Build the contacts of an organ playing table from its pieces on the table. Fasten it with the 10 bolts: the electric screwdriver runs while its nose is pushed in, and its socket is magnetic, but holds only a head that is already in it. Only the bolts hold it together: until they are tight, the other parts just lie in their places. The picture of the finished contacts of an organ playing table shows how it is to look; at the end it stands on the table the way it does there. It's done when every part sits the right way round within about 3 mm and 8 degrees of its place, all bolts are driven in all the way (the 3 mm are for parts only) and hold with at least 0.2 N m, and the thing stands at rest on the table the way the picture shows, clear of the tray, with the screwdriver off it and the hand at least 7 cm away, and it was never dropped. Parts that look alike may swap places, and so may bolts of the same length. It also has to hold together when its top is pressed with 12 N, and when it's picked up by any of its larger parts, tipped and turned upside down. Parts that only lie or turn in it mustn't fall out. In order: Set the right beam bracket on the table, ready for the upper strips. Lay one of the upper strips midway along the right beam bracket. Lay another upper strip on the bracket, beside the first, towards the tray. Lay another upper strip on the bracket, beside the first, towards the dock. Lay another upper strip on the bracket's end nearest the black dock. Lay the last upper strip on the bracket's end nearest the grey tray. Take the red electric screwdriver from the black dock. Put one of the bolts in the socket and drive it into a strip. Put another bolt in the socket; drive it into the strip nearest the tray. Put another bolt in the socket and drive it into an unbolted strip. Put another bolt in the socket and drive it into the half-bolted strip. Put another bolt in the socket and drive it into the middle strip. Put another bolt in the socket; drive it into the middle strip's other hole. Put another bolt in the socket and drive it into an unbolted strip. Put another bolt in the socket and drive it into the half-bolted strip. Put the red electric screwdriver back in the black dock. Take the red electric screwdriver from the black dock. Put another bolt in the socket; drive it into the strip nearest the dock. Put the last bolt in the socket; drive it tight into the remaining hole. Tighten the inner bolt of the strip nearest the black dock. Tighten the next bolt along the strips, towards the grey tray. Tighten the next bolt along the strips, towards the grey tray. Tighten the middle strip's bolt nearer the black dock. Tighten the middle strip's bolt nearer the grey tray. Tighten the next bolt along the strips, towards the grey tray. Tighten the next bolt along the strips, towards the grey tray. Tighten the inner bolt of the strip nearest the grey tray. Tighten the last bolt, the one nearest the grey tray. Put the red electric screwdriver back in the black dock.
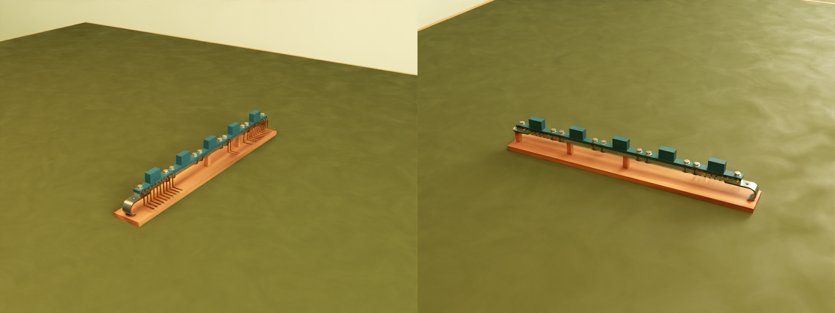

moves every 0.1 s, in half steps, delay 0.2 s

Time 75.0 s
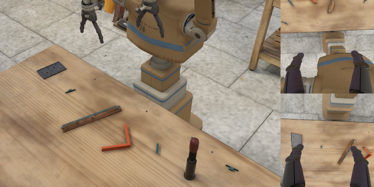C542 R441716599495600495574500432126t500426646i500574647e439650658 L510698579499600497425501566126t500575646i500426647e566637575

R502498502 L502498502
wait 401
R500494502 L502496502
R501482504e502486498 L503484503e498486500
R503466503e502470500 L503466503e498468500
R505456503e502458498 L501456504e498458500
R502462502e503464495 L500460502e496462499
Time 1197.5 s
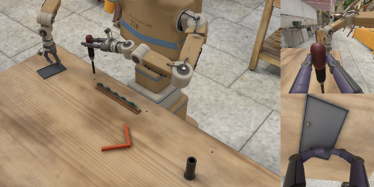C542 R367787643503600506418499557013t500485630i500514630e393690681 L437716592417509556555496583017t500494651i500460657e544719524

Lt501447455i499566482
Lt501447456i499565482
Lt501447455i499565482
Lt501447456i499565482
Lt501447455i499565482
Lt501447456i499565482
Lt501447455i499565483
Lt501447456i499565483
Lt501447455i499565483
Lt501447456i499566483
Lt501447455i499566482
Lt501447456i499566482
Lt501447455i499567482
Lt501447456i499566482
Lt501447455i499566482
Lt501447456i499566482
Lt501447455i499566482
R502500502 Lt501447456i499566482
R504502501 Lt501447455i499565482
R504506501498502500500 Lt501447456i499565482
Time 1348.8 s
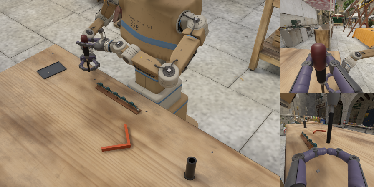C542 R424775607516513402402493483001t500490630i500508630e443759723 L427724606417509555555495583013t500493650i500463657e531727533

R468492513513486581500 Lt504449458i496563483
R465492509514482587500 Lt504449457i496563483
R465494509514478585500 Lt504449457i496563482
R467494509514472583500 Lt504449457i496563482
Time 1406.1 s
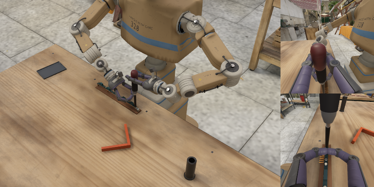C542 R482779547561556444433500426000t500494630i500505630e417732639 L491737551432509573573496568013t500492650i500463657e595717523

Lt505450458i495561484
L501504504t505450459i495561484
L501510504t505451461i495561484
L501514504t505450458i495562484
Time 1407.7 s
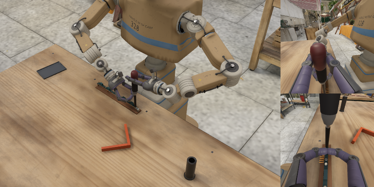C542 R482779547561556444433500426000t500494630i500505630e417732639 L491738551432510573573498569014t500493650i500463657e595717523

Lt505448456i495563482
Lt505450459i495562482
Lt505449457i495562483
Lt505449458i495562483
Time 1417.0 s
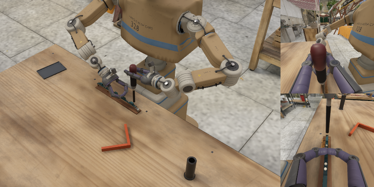C542 R473779555561556444433500426000t500494630i500505630e410732647 L490730553435510575575496566013t500492650i500463657e594715522

R496496509 L477492525498532500500t505451460i495562483
L479492525500528500500t505450460i495562483
L484496520500520500500t505451461i495562483
R500498502 L491496514500514500500t505449458i495562483
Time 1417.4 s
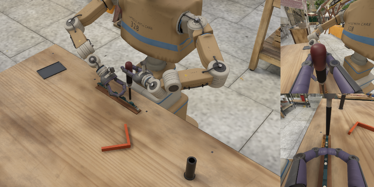C542 R472779556561556444433500426000t500494630i500505630e409731649 L486730557452511587587497548013t500492650i500463657e580713518

L496496509t505448457i495562483
Lt505449458i495562483
Lt505448456i495562483
Lt505449458i495562483
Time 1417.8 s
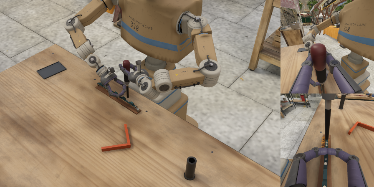C542 R472779556561556444433500426000t500494630i500505630e409731649 L484730559460511591591496541014t500493651i500463657e571711517

Lt505449456i495562483
Lt505449458i495562483
Lt505451460i495562483
Lt505449458i495562483
Lt505450459i495562483
Lt505449457i495562483
Lt505449458i495562483
Lt505449458i495562483
Lt505451460i495562483
Lt505451460i495562483
Lt505451460i495562483
Lt505451461i495562483
Lt505450459i495562483
Lt505450459i495562483
Lt505451461i495562483
Lt505450459i495562483
Lt505451461i495562483
Lt505451460i495562483
Lt505451461i495562483
Lt505451460i495562483
Lt505451461i495562483
Lt505451460i495562483
Lt505451461i495562483
Lt505451460i495562483
Lt505451461i495562483
Lt505451460i495562483
Lt505451461i495562483
Lt505451460i495562483
Lt505451461i495562483
Lt505451460i495562483
Lt505451461i495562483
Lt505451460i495562483
Lt505451461i495562483
Lt505451460i495562483
Lt505451461i495562483
Lt505451460i495562483
Lt505451461i495562483
Lt505451460i495562483
Lt505451461i495562483
L501500504500502502500t505451460i495562483
L502506502500504502500t505451461i495562483
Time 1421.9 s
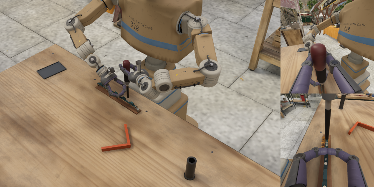C542 R472779556561556444433500426000t500494630i500505630e409731649 L484730559460511591591496541013t500492650i500463657e571711517

L502512500498504500500t505451460i495562483
L502516500498504500500t505451461i495562483
L504514499498504500500t505451460i495562483
L504512501500504500500t505451461i495562483
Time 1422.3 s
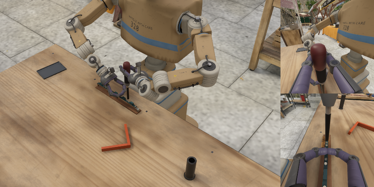C542 R472779556561556444433500426000t500494630i500505630e409731649 L485732559462511592592497539013t500492650i500463657e569711517

L503508503t505451460i495562483
L501504504498502500500t505451461i495562483
Lt505451460i495562483
Lt505451461i495562483
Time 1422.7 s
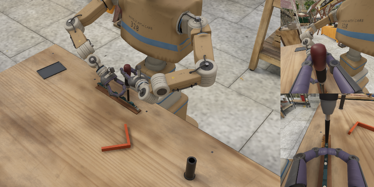C542 R472779556561556444433500426000t500494630i500505630e409731649 L486735559464510593593497537013t500492650i500463657e567711517

L501496504500500500500t505451460i495562483
Lt505451461i495562483
Lt505451460i495562483
Lt505451461i495562483
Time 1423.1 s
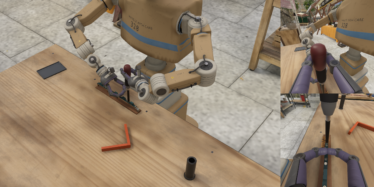C542 R472779556561556444433500426000t500494630i500505630e409731649 L486736558464510593593497536013t500492650i500463657e567710517

Lt505451460i495562483
Lt505451461i495562483
Lt505451460i495562483
Lt505451461i495562483
Lt505451460i495562483
Lt505451461i495562483
Lt505451460i495562483
Lt505451461i495562483
Lt505451460i495562483
Lt505451461i495562483
Lt505451460i495562483
Lt505451461i495562483
Lt505451460i495562483
Lt505451461i495562483
L501500506t505451460i495562483
L501502506t505451461i495562483
L501502504t505451460i495562483
Lt505451461i495562483
Lt505451460i495562483
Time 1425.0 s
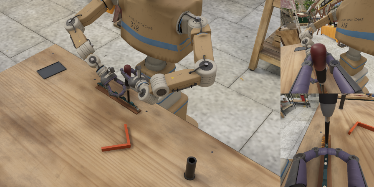C542 R472779556561556444433500426000t500494630i500505630e409731649 L486736559464510593593497536013t500493650i500463657e567711517

L498500502t505451461i495562483
Lt505451460i495562483
Lt505451461i495562483
L501500504t505451460i495562483
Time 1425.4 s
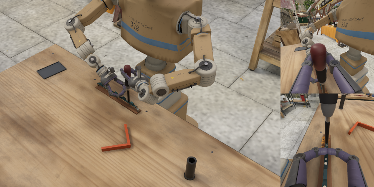C542 R472779556561556444433500426000t500494630i500505630e409731649 L486736559464510593593497536013t500493650i500463657e567711517

Lt505451461i495562483
Lt505451460i495562483
Lt505451461i495562483
Lt505451460i495562483
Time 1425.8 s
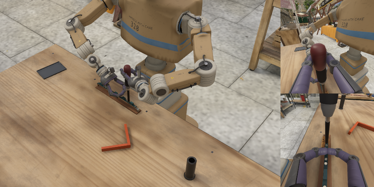C542 R472779556561556444433500426000t500494630i500505630e409732649 L486736559464510593593497536013t500493650i500463657e567711517

Lt505451461i495562483
Lt505451460i495562483
Lt505451461i495562483
Lt505451460i495562483
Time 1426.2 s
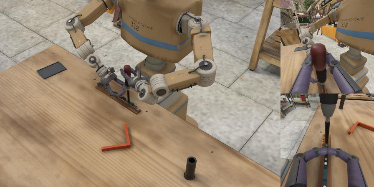C542 R472779556561556444433500426000t500494630i500505630e409732649 L486736559464510593593497536013t500493650i500463657e567711517

Lt505451461i495562483
Lt505451460i495562483
Lt505451461i495562483
Lt505451460i495562483
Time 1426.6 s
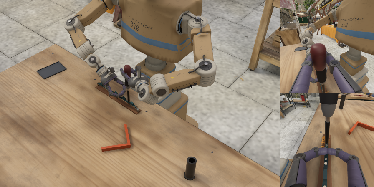C542 R472779556561556444433500426000t500494630i500505630e409731649 L486736559464510593593497536013t500493650i500463657e567711517

Lt505451461i495562483
Lt505451460i495562483
Lt505451461i495562483
Lt505451460i495562483
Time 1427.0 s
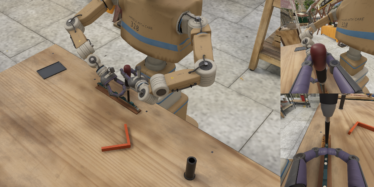C542 R472779556561556444433500426000t500494630i500505630e409731649 L486736559464510593593497536013t500493650i500463657e567711517

L501500504500496500500t505451461i495562483
L499500506500486500500t505451460i495562483
L499498506500484500500t505451461i495562483
L503498503500500500500t505451460i495562483
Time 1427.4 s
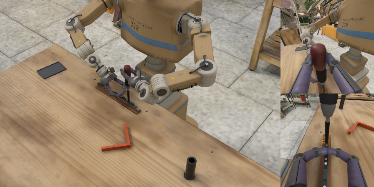C542 R472779556561556444433500426000t500494630i500505630e409731649 L485736559462510592592497538013t500493650i500463657e567711517

L502500500500520500500t505451461i495562483
L500500498500528498500t505451460i495562483
L498498500500520498500t505451461i495562483
L501498506500498498500t505451460i495562483
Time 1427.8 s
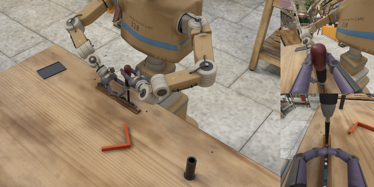C542 R472779556561556444433500426000t500494630i500505630e409731649 L486736558466510594594498534013t500493650i500463657e567711517

R503496503 L502498508500486500500t505451461i495562483
L503498503500488500500t505451460i495562483
Lt505451461i495562483
Lt505451460i495562483
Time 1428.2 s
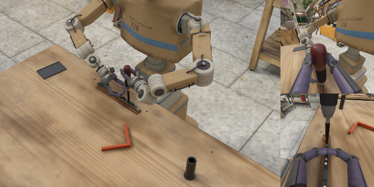C542 R472779556561556444433500426000t500494630i500505630e409732649 L486737559465510593594497535013t500493650i500463657e564710517

Lt505451461i495562483
Lt505451460i495562483
Lt505451461i495562483
Lt505451460i495562483
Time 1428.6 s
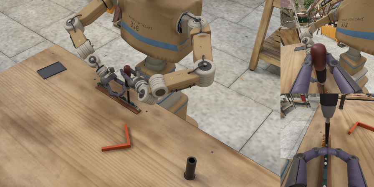C542 R472779556561556444433500426000t500494630i500505630e409731649 L485737558464510593593496536013t500493650i500463657e566711517

Lt505451461i495562483
L501504504t505451460i495562483
L501510504t505451461i495562483
L501514504t505451460i495562483
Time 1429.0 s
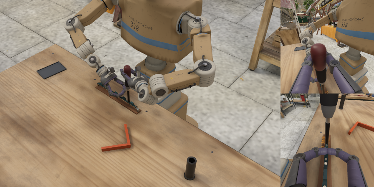C542 R472779556561556444433500426000t500494630i500505630e409731649 L486737558464510593593496536013t500493650i500463657e566711517

L499514504t505451461i495562483
Lt505451460i495562483
L501510504500498498500t505451461i495562483
Lt505451460i495562483
